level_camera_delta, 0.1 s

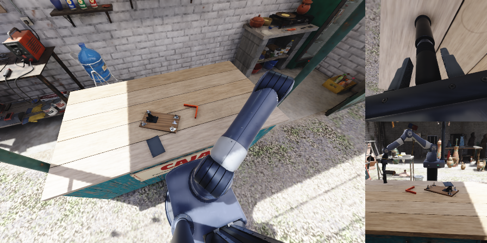R 514 686 594, 12 98 17, -82 0 57, 52. Base. Camera 1604, 0 82 57, 100 0 0

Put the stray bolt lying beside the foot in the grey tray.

R500487500 B500500500
